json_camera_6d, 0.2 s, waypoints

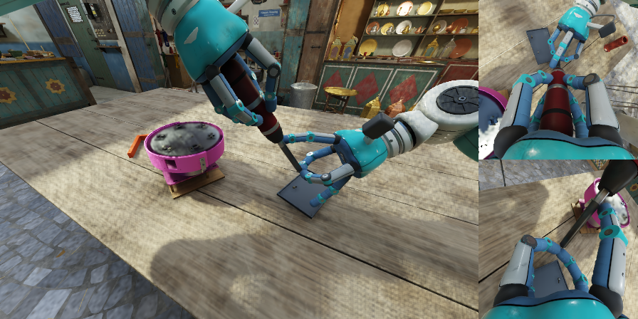R 113 27 297, -85 43 32, 12 -44 89, 0, tips 0 -5 111, 75 0 122, 0 6 111, -75 0 122. L 26 -69 227, 61 64 48, 76 -29 -59, 23, tips 0 19 122, 19 0 122, 0 -18 122, -16 0 122. Base. Head 7 37. Camera 321, 0 -80 -60
{"right": {"position": [0.113, 0.027, 0.297], "rotation": [-0.521, -0.791, -0.320, 0.117, -0.438, 0.891], "gripper": 0.000, "thumb": [0.000, -0.005, 0.111], "index": [0.075, 0.000, 0.122], "middle": [0.000, 0.006, 0.111], "ring": [-0.075, 0.000, 0.122]}, "left": {"position": [0.026, -0.069, 0.227], "rotation": [0.237, -0.717, 0.655, 0.758, -0.285, -0.587], "gripper": 0.023, "thumb": [0.000, 0.019, 0.122], "index": [0.019, 0.000, 0.122], "middle": [0.000, -0.018, 0.122], "ring": [-0.016, 0.000, 0.122]}, "base": [0.000, 0.000, 0.000], "head": [0.126, 0.640]}

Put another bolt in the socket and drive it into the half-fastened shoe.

{"right": {"position": [0.113, 0.027, 0.297], "rotation": [-0.521, -0.791, -0.321, 0.117, -0.438, 0.891], "gripper": 0.000, "thumb": [0.000, 0.002, 0.105], "index": [0.075, 0.000, 0.122], "middle": [0.000, -0.005, 0.102], "ring": [-0.075, 0.000, 0.122]}, "left": {"position": [0.026, -0.069, 0.227], "rotation": [0.092, -0.646, 0.758, 0.789, -0.418, -0.451], "gripper": 0.008, "thumb": [0.001, -0.005, 0.107], "index": [-0.017, 0.000, 0.096], "middle": [0.006, 0.015, 0.098], "ring": [0.015, 0.000, 0.101]}, "base": [0.000, 0.000, 0.000], "head": [0.124, 0.640]}
